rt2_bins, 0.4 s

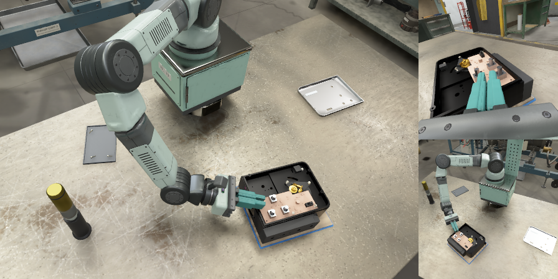R 474 -126 88, 62 76 -19, 78 -63 2, 6. Camera 662 -489 829, -46 40 -80, 57 82 8

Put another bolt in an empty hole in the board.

0 128 128 128 128 128 128 198
